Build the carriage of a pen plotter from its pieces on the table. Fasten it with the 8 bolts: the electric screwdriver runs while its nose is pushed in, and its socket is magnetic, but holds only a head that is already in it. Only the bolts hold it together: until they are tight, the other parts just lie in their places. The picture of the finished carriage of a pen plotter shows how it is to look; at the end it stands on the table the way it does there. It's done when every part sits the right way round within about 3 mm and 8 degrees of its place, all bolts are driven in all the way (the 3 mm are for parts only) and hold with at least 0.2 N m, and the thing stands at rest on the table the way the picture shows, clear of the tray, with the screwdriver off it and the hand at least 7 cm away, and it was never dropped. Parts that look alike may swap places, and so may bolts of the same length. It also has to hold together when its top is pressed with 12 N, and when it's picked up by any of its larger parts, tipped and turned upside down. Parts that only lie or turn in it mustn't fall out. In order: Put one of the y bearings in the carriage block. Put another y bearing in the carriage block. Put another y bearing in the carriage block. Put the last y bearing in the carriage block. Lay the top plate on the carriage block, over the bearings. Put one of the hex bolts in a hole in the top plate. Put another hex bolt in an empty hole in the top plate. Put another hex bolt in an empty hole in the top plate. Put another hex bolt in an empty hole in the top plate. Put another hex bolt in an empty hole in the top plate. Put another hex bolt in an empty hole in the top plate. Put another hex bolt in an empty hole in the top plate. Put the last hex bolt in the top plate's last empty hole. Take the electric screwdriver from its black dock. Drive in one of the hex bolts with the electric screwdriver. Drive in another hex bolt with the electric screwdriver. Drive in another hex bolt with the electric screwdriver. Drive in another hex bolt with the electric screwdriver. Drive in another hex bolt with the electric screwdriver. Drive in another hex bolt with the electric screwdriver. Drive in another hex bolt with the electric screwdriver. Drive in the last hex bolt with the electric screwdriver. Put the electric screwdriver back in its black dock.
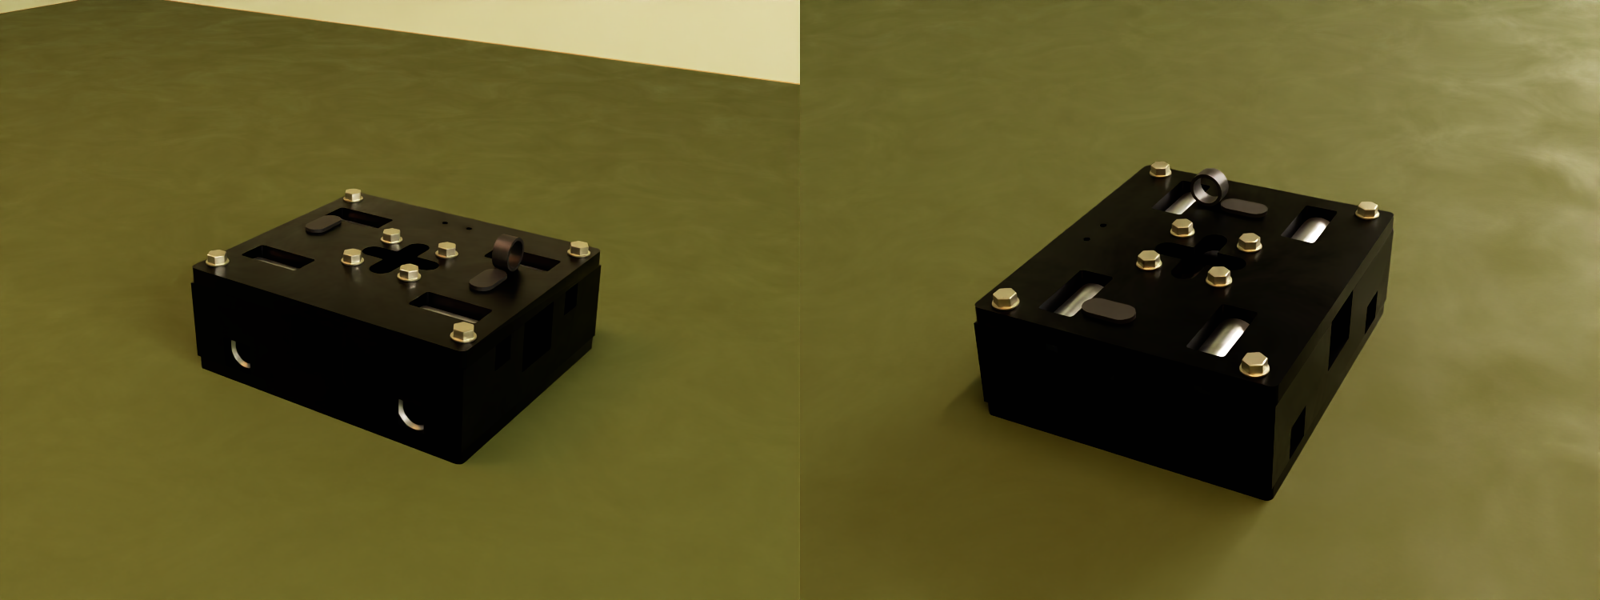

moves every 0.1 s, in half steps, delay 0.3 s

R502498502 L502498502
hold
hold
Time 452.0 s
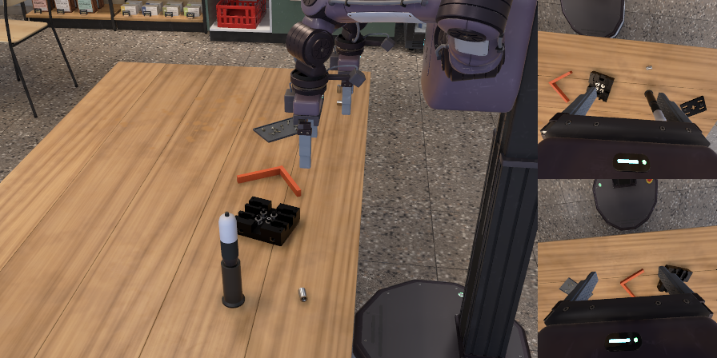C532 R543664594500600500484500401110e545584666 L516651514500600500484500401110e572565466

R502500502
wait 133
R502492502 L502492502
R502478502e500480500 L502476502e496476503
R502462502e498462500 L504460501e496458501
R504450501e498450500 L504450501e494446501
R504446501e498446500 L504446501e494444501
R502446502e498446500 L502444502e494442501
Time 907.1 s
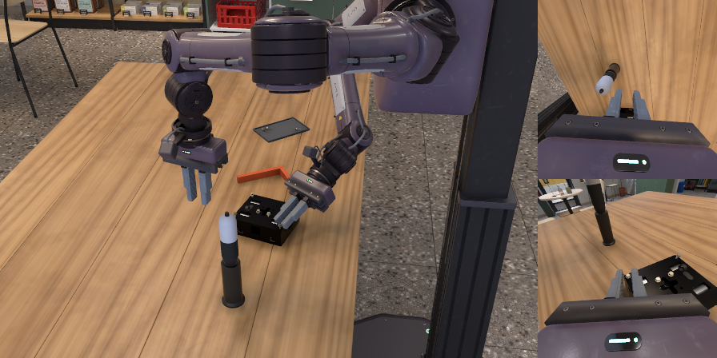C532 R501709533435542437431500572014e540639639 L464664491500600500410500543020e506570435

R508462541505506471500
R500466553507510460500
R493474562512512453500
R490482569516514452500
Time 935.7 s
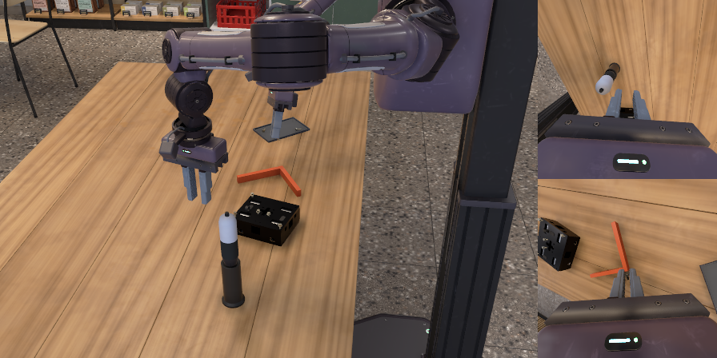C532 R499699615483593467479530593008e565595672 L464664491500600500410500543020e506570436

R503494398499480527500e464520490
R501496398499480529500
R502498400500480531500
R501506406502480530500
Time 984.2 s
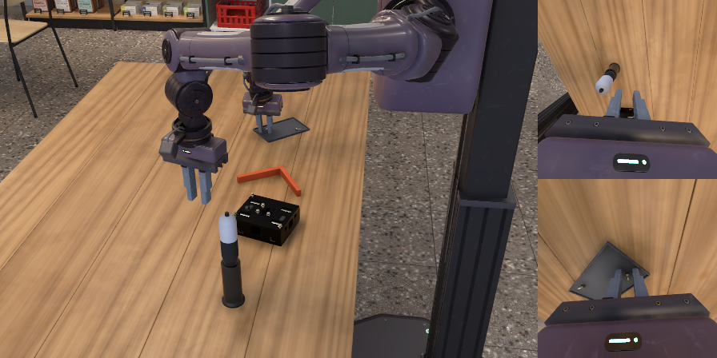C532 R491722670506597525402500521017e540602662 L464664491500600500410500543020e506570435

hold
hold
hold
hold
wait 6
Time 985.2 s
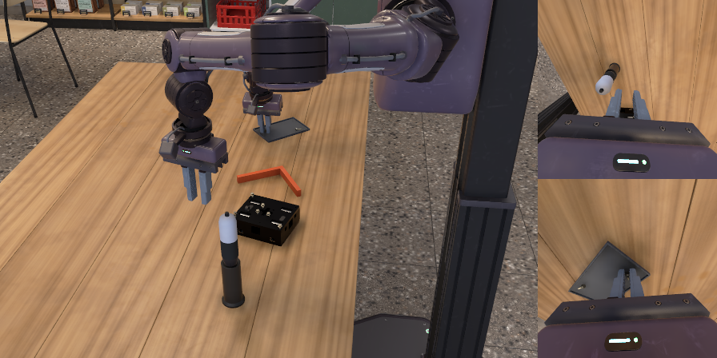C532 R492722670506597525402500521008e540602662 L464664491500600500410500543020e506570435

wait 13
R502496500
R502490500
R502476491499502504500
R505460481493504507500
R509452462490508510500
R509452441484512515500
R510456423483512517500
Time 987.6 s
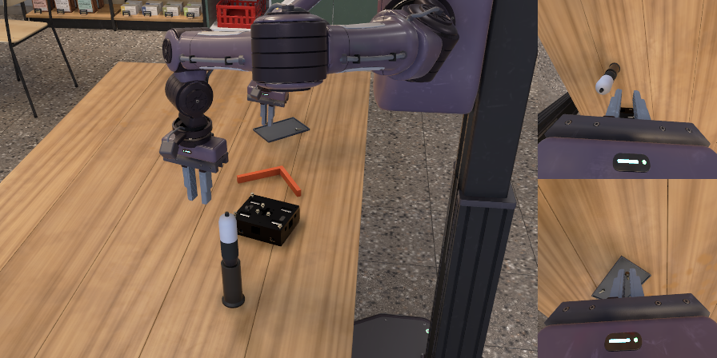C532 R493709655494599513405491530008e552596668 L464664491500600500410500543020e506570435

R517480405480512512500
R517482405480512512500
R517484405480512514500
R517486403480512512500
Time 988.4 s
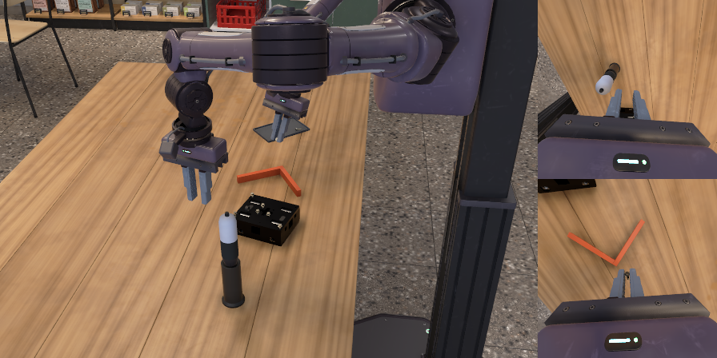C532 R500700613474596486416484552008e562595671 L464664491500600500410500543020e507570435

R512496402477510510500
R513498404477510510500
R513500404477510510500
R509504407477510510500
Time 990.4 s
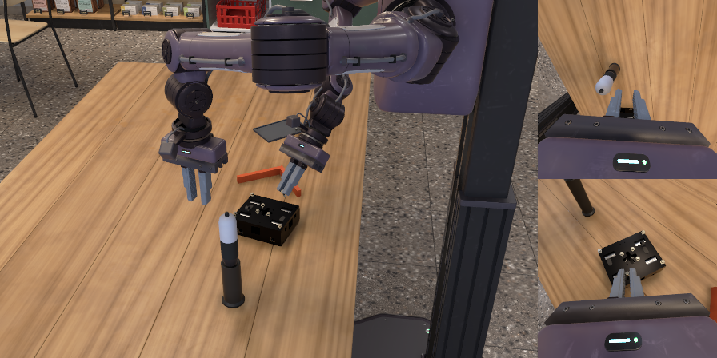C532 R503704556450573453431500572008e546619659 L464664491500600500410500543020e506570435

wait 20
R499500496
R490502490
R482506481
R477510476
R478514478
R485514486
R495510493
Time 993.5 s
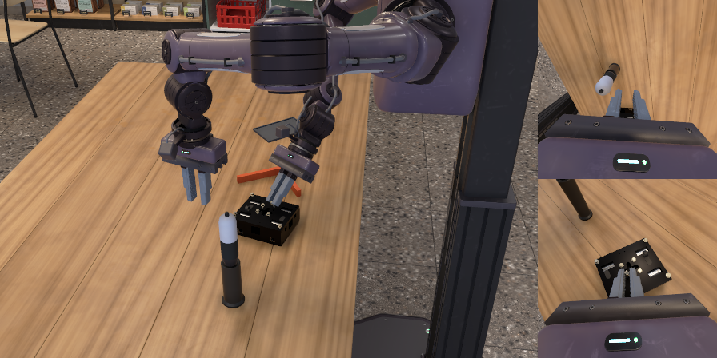C532 R497708550450573453431500572008e540623653 L464664491500600500410500543020e506570435

R500502500
R500502498
R498502498
R498502498498500500500
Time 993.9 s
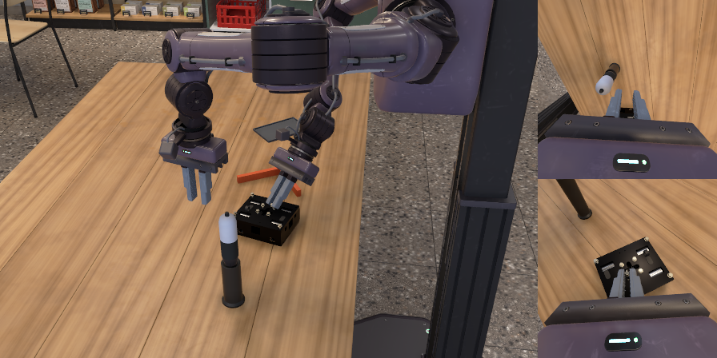C532 R497709550450573453431500573008e540624653 L464664491500600500410500543020e507570435

R500500498493500507500
R500498498486500515500
R500498500481500520500
R500498500480500522500
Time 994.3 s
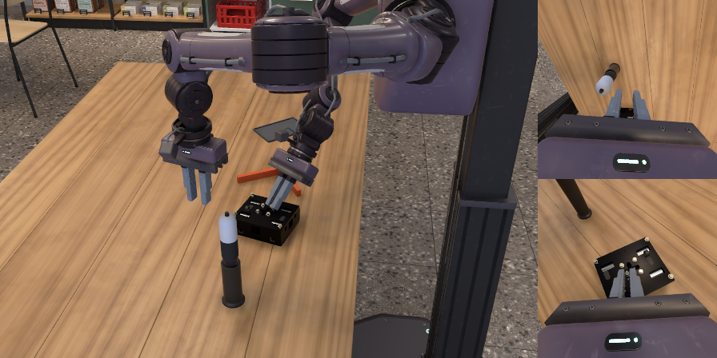C532 R496710550451573453431500572008e540624652 L464664491500600500410500543020e506570435

R502498502478500522500
R502498502480500522500
R502498502483502519500
R502500502488500512500
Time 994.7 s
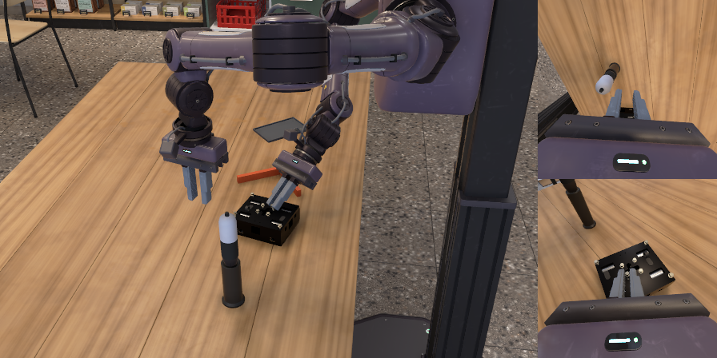C532 R497710550442559444431500572008e544627653 L464664491500600500410500543020e506570436

R502502502495500505500
hold
hold
hold
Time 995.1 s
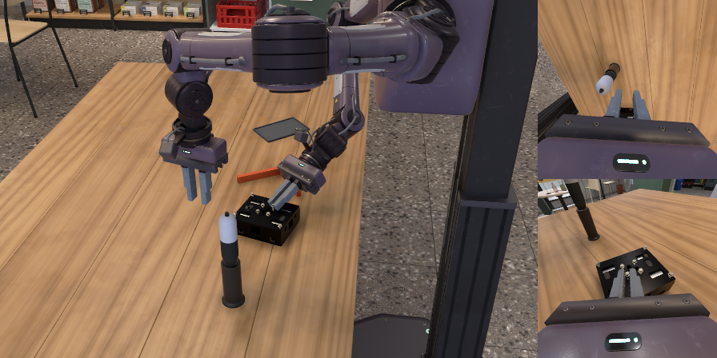C532 R497709550435543438431500572008e548632651 L464664491500600500410500543020e506570436

hold
hold
hold
hold
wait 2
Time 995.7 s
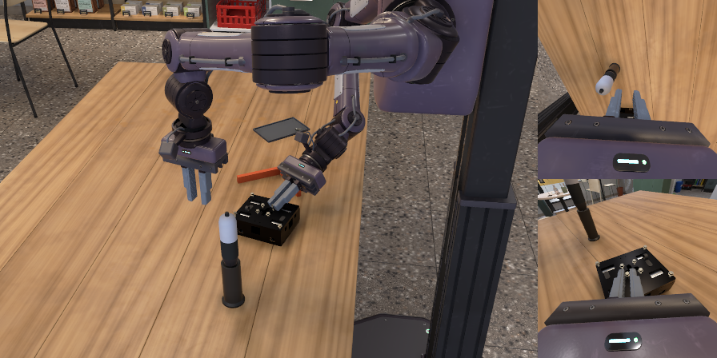C532 R497710550434542438431500573008e548632651 L464664491500600500410500543020e506570435

R502500500
R502502500500500502515
R502502500500500502506
hold
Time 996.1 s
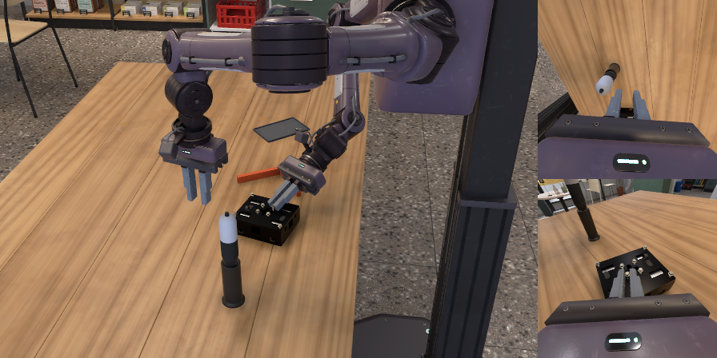C532 R497710550434542438431500573008e548632651 L464664491500600500410500543020e506570435

hold
R502500500
hold
hold
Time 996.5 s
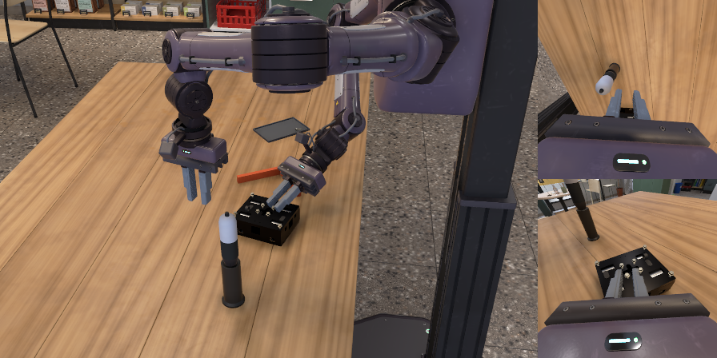C532 R497710550434542438431499573014e548633651 L464664491500600500410500543020e506570435

hold
hold
hold
hold
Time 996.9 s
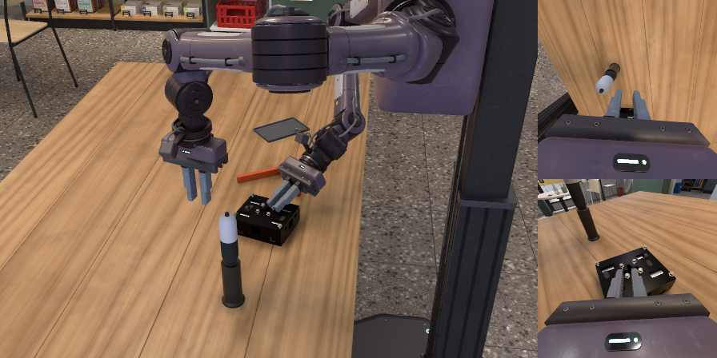C532 R497710550434542438431499573014e548633651 L464664491500600500410500543020e506570435

hold
hold
hold
hold
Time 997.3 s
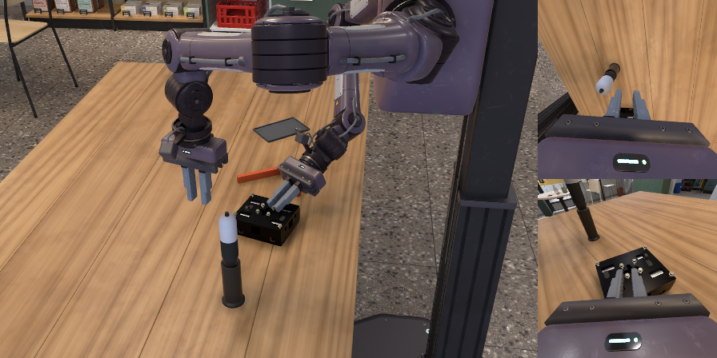C532 R497710550434542438431499573014e548633651 L464664491500600500410500543020e506570435

hold
hold
hold
hold
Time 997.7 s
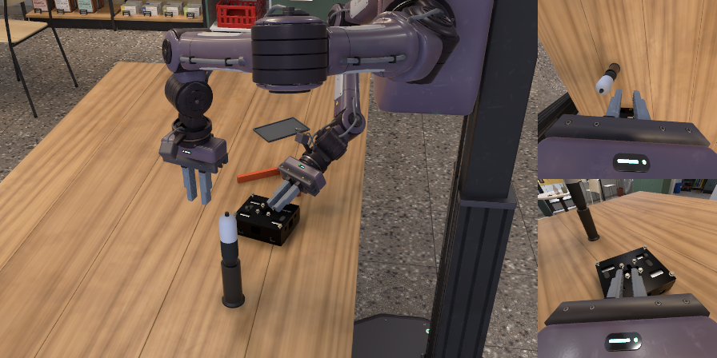C532 R497710550434542438431499573014e548633651 L464664491500600500410500543020e506570435

hold
hold
hold
hold
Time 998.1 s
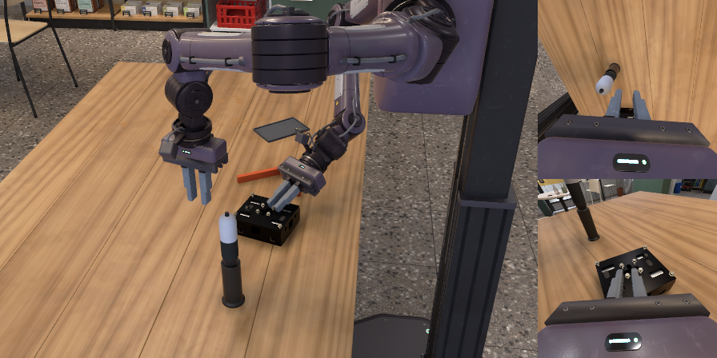C532 R497710550434542438431499573014e548633651 L464664491500600500410500543020e506570435

hold
hold
hold
hold
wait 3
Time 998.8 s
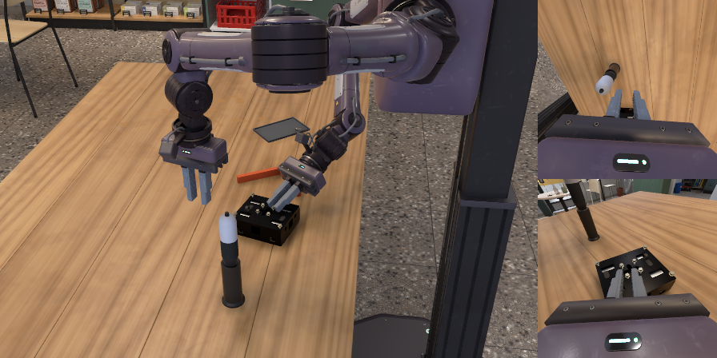C532 R497710550434542438431499573014e548633651 L464664491500600500410500543020e506570435

hold
hold
hold
hold
hold
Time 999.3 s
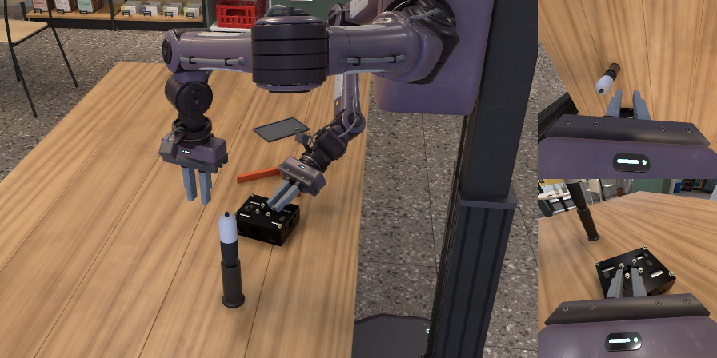C532 R497710550434542438431499573014e548633651 L464664491500600500410500543020e506570435

hold
hold
hold
hold
hold
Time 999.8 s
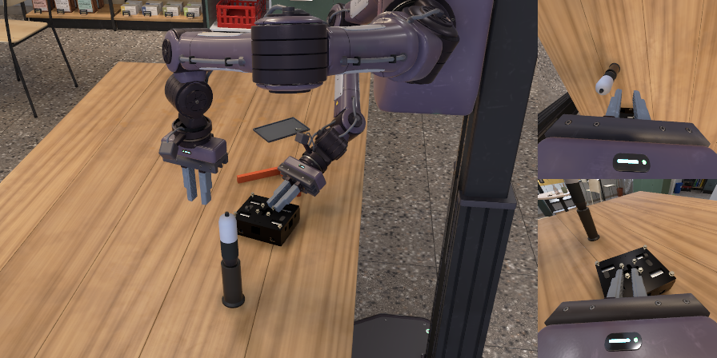C532 R497710550434542438431499573014e548633651 L464664491500600500410500543020e506570435

hold
hold
hold
hold
hold
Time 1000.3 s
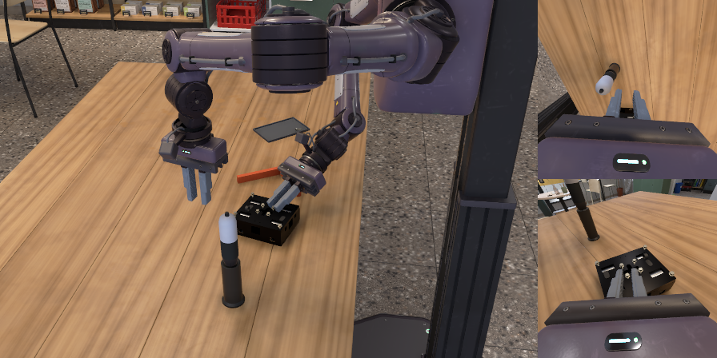C532 R497710550434542438431499573014e548633651 L464664491500600500410500543020e506570435

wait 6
R502496502
R505492503
R510480508
R515470514e504476520
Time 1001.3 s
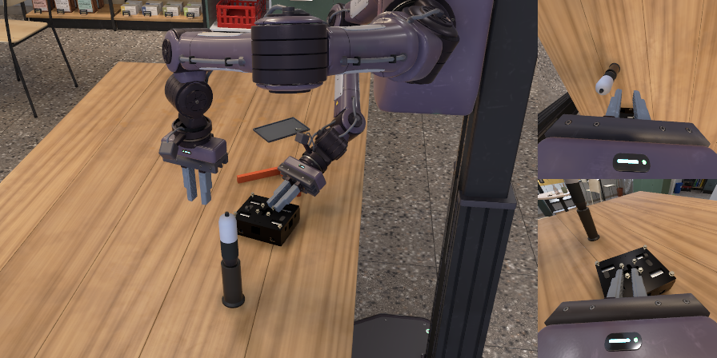C532 R497710550434542438431499573014e548633651 L464664491500600500410500543020e506570435

R517460527500500500500
R518452541502500498500
R517454560505502495500
R512462577511504492500e555432553
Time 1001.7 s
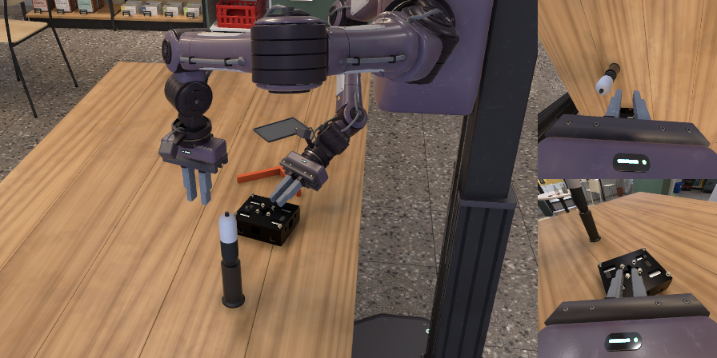C532 R499707552434542438431499573014e549630654 L464664491500600500410500543020e506570435

R509472592514504487500
R504480599516506485500
R506488601516506485500
R509494602517506483500
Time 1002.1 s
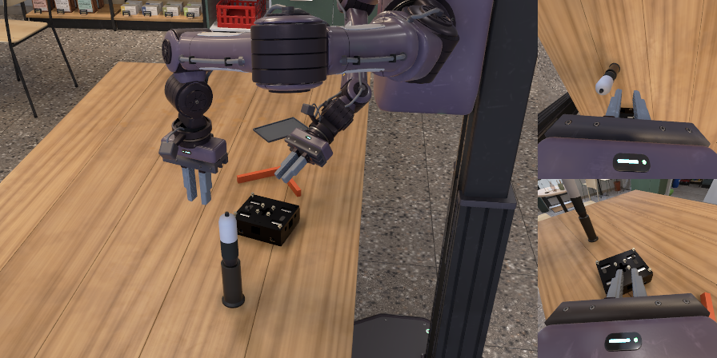C532 R502697565435548441433499574014e558617664 L464664491500600500410500543020e506570435

R509500604517508481500
R509504602516510479500
R509506602516510477500
R511506602516510475500
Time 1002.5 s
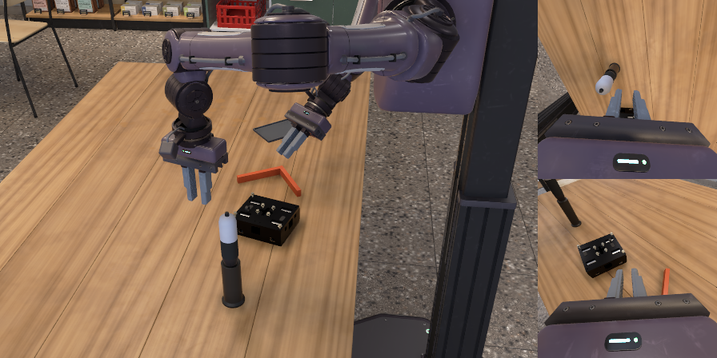C532 R503694588439562451436498577014e573600672 L464664491500600500410500543020e506570436

R512508599515510473500
R514512597515510473500
R514514597515510471500
R514516595516512466500
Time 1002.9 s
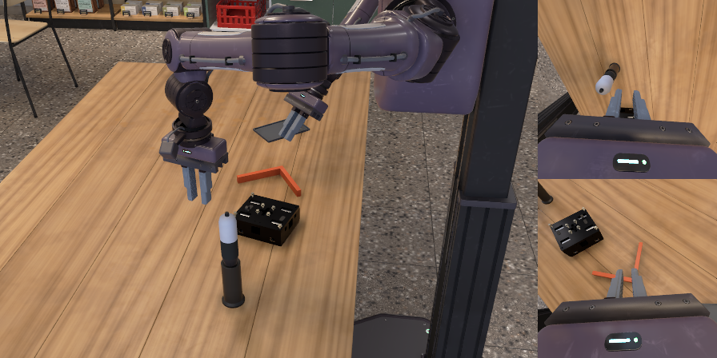C532 R505695611448577464441499581014e586591672 L464664491500600500410500543020e506570436

R513516593516512465500
R511518594516510465500
R513520593517510462500
R515520591519510460500
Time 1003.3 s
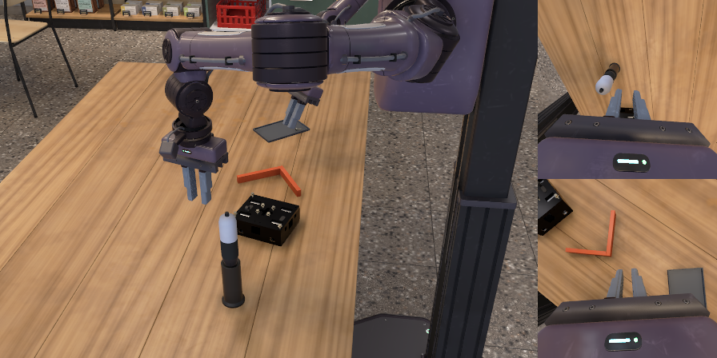C532 R508698633465591477449502586014e588589672 L464664491500600500410500543020e506570436

R516524587519510460500
R517530580519510460500e411520494
R517534568520508464500
R512532555521506470500
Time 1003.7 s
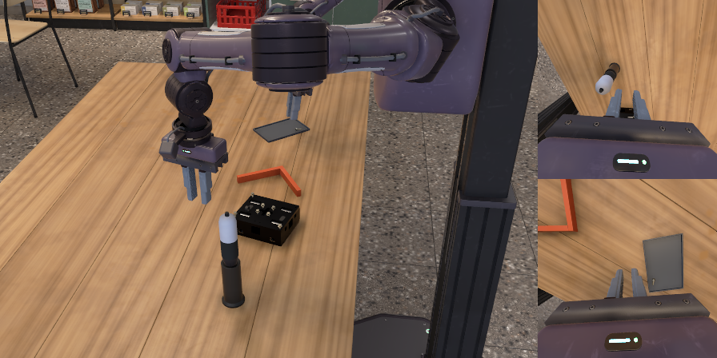C532 R511703654491599491457505590014e579592673 L464664491500600500410500543020e506570436

R510530533516504477500
R505520515512502486500
R505510503
R504504499502500498500
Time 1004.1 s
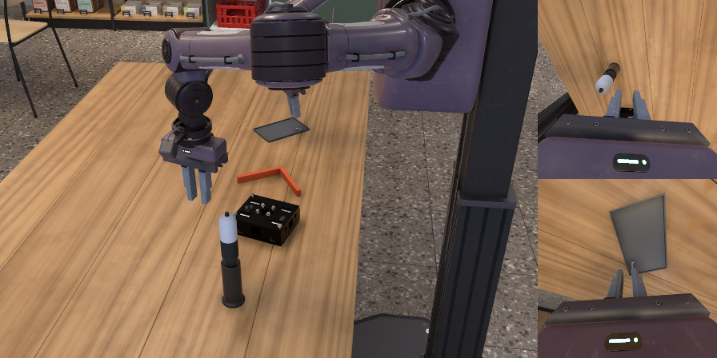C532 R515710669518598504465503594014e562597671 L464664491500600500410500543020e506570436

hold
hold
hold
hold
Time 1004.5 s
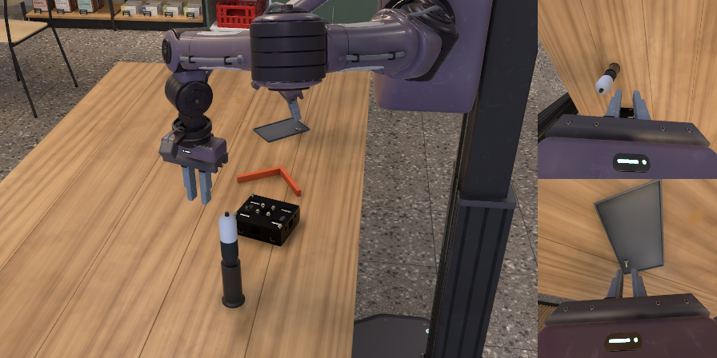C532 R515713672524597508466500594014e556599669 L464664491500600500410500543020e506570435

hold
R502498498
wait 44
R502504498499500506500
R502512498495498515503
R502522498490498524500
R501530496487498531500
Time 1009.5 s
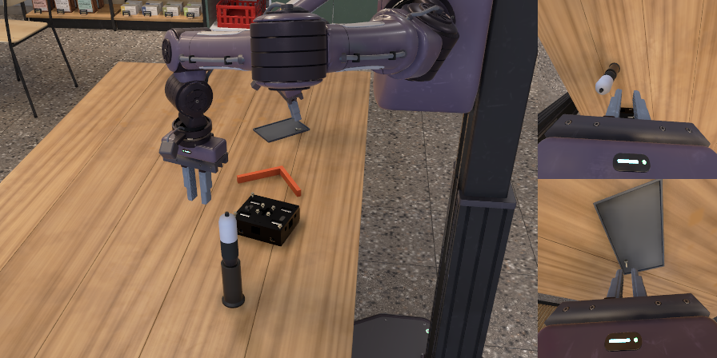C532 R515713672525597508466501594014e556600669 L464664491500600500410500543020e506570435

R503530495491498528500
R502526498495500517503
R500518498498500509496
R500510498499500504483
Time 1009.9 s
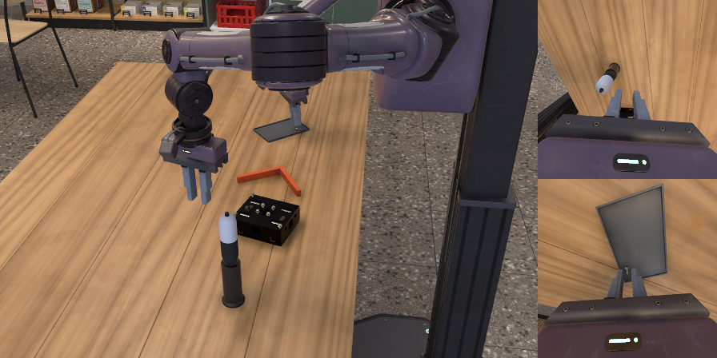C532 R515718671509600502465501594014e565598671 L464664491500600500410500543020e506570435

hold
R502502500500500500500
hold
hold
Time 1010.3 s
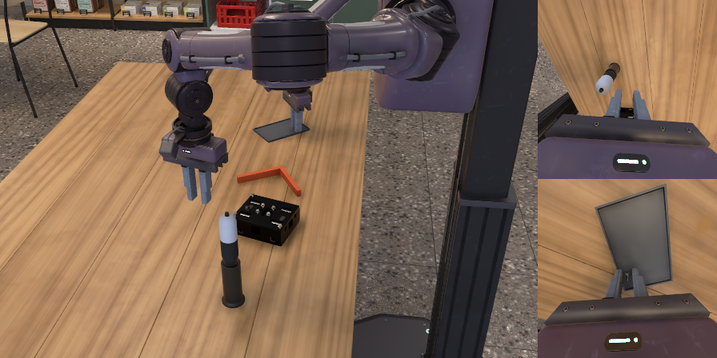C532 R515722671500600500465500594018e568599671 L464664491500600500410500543020e506570436

R501502504
hold
hold
hold
hold
